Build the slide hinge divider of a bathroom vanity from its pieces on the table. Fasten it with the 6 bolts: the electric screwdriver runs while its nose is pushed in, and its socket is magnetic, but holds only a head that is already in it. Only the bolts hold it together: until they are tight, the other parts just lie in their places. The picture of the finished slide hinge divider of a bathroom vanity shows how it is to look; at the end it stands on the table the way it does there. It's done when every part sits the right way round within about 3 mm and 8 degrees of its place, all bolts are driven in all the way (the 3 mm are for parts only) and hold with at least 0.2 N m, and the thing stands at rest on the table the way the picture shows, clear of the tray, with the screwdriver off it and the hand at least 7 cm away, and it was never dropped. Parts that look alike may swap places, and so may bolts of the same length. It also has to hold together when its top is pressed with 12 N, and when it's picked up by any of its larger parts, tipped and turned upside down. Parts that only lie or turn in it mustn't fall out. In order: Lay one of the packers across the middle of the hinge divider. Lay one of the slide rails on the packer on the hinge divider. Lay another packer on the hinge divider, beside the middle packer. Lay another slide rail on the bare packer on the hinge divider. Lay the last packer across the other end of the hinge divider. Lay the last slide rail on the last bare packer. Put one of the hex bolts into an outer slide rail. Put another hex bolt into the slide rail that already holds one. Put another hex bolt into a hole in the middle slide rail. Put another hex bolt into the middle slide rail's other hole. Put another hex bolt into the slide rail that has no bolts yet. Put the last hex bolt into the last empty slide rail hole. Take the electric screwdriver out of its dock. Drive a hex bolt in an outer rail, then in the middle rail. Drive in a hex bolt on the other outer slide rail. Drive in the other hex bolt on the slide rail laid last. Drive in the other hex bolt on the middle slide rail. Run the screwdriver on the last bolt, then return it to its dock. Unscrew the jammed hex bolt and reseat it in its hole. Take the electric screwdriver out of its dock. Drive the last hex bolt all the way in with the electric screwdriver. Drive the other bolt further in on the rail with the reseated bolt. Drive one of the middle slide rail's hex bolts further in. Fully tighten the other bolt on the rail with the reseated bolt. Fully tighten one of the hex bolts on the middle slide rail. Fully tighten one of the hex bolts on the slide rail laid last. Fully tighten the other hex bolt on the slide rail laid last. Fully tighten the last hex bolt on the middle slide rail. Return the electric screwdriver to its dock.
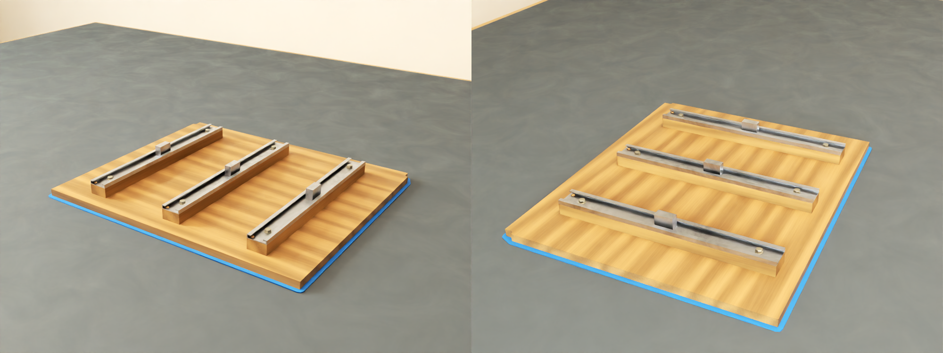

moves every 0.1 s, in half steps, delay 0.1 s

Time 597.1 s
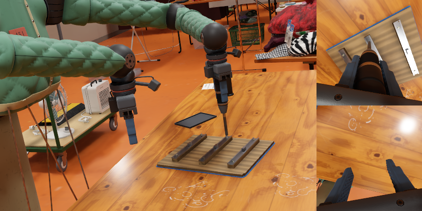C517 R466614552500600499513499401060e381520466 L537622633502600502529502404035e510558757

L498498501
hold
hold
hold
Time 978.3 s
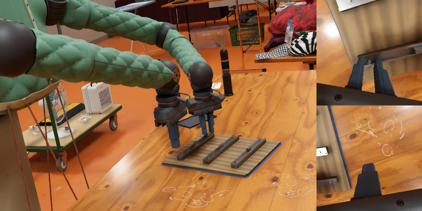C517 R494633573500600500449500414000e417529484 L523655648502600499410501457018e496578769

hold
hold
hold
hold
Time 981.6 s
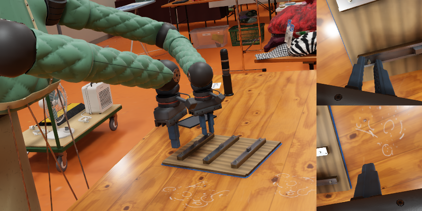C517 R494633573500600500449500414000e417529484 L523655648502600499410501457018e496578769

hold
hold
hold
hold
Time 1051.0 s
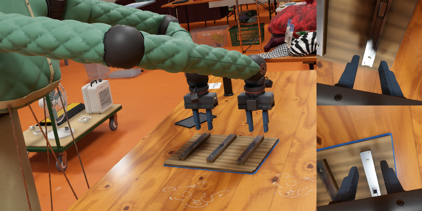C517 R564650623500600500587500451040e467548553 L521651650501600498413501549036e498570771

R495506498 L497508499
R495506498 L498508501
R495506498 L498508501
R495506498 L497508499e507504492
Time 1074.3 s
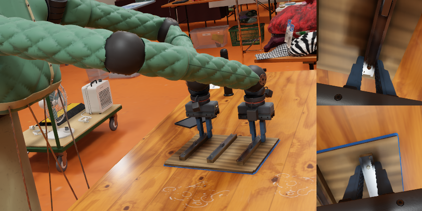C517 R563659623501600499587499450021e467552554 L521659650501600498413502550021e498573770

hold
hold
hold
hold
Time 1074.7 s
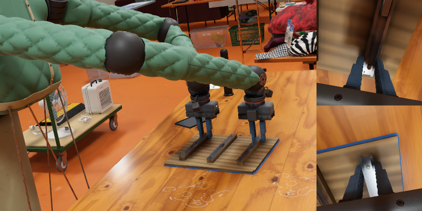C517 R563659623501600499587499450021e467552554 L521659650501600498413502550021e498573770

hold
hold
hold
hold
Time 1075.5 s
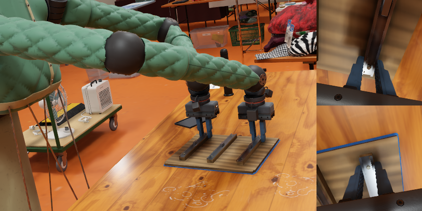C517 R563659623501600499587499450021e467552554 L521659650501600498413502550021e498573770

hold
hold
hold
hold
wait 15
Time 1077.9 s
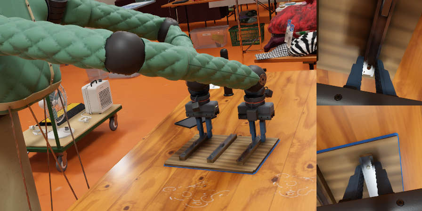C517 R563659623500600500587499451021e467552555 L521659650501600498413502550021e498573770

hold
R500498500 L490498503
L488498504
R499498498 L488498506
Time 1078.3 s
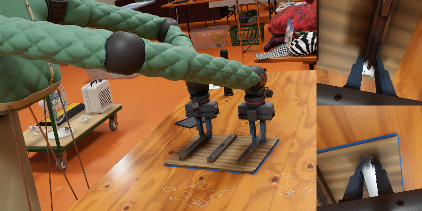C517 R563659623500600500587500451021e467553555 L521659650502600498413503550021e498573770

R501498497
hold
hold
hold
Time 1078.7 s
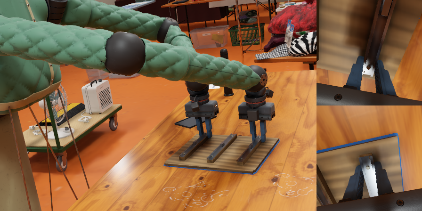C517 R563659622499600500587500451021e467553555 L521659650503600497413504550021e497573770

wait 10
L488500506
L485500505
R503496496
L484500508
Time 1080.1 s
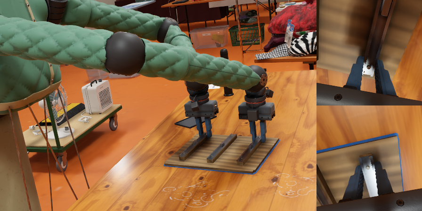C517 R563659623499600500587500451021e467553555 L521659650503600497413504550021e497572771

R504498495
hold
L482500509
hold
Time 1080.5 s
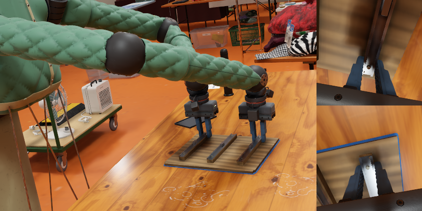C517 R563659622499600500587501451021e467553555 L521659650503600497413504550021e497572771

hold
hold
hold
hold
hold
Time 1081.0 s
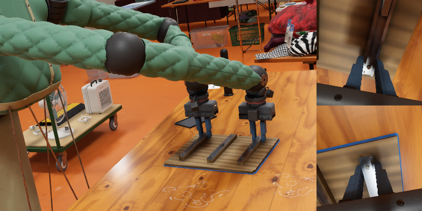C517 R563659622499600500587501451021e467553555 L521659650503600497413504550021e497572771

hold
hold
hold
hold
R506498495
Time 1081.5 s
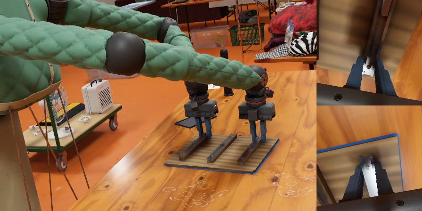C517 R563659623499600500587501451021e467553555 L521659650503600497413504549021e497572771

L480500510
L479500511
hold
R508498494 L477500512
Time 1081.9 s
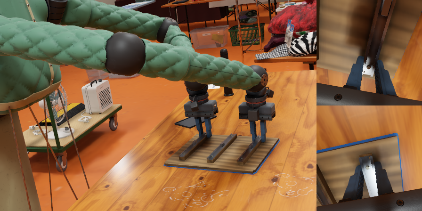C517 R563659623499600500587501451021e467553555 L521659650504600496413505549021e497572771

hold
R510498493
hold
hold
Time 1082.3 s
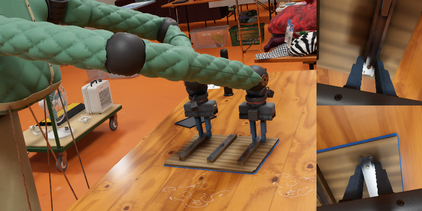C517 R563659623498600501587502451021e467553555 L521659650504600496413505549021e497572771

hold
hold
hold
hold
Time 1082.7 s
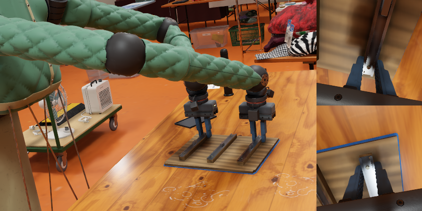C517 R563659623498600501587502451021e467553555 L521659650504600496413505549021e497572771

hold
hold
hold
hold
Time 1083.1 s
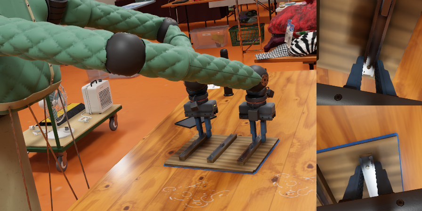C517 R563659623498600501587502451021e467553555 L521659650504600496413505549021e497572771

hold
L475500513
hold
hold
R512498492 L476500514
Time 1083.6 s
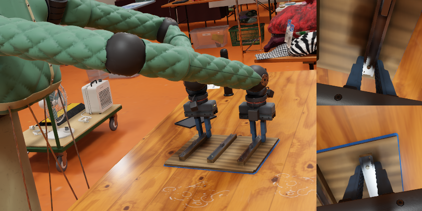C517 R563659623498600501587502451021e467553555 L521659650504600496413506549021e497572772

hold
hold
hold
hold
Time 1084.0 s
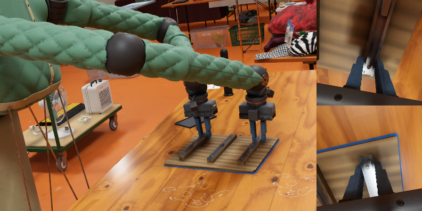C517 R563659623498600501587502451021e467553556 L521659650504600496413506549021e497572772

hold
hold
hold
hold
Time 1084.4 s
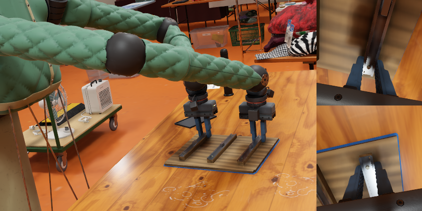C517 R563659623498600501587502451021e467553556 L520659650504600496413506549021e497572772

hold
hold
hold
hold
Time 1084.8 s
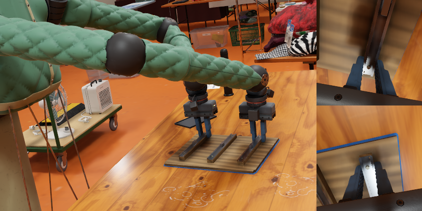C517 R563659623498600501587502451021e467553556 L520659650504600496413506549021e497572772

hold
hold
hold
hold
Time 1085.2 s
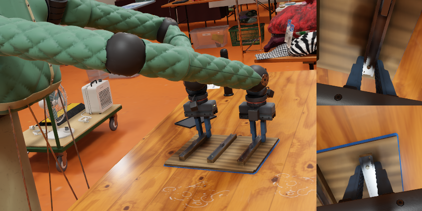C517 R563659623498600501587502451021e467553556 L520659650504600496413506549021e497572772

hold
hold
hold
hold
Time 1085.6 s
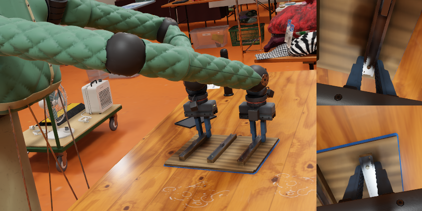C517 R563659623498600501587502451021e467553556 L520659650504600496413506549021e497572772

hold
hold
L477500516
L478500518
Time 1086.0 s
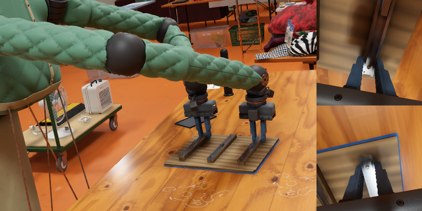C517 R563659623498600501587502451021e467553556 L520659650504600496413506549021e497572772

L480502517
L480502519
L480500517
L479500515
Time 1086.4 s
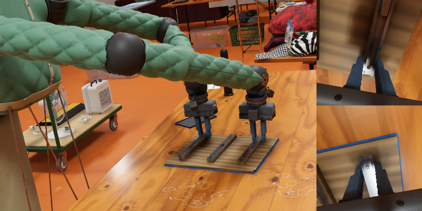C517 R563659623498600501587502451021e467553556 L520659650504600495413506549021e497572772

L476502514
hold
L475500513
L474500511
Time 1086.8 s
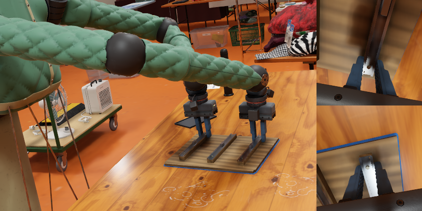C517 R563659623498600501587502451021e467553556 L520659650504600495413506549021e497572772

L473500509
hold
hold
L477500512
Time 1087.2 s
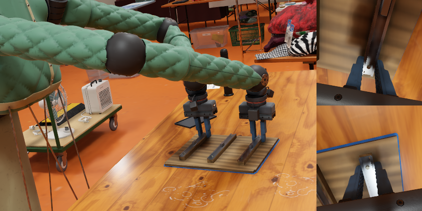C517 R563659623498600501587502452021e467553556 L520658650504600496413506549021e497573772

hold
L478500514
hold
hold
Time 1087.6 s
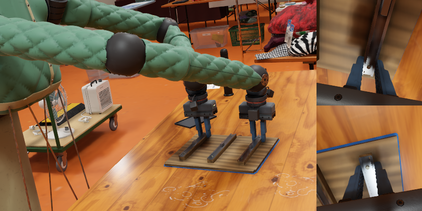C517 R563659623498600501587502452021e467553556 L520658650504600496413506549021e497573772

hold
hold
hold
hold
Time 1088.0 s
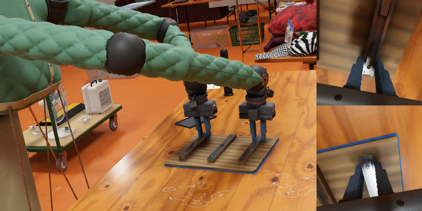C517 R563659623498600501587502452021e467553556 L520658650504600496413506549021e497573772

hold
hold
hold
R511498490 L480500513
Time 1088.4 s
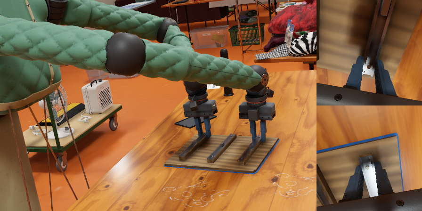C517 R563659623498600501587502452021e467553556 L520658650504600496413506549021e497573772

R509498491 L483500511
R507498492 L485500510
R505500493 L487500509
R504500494 L490500507
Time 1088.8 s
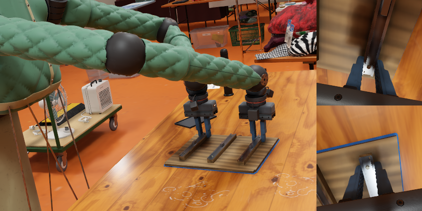C517 R563659623499600500587501451021e467553556 L520658650503600496413504549021e497573771

R502498495 L492500506505502504500
R500498496 L496500505
R498498496 L497500504
R497498499 L498500501
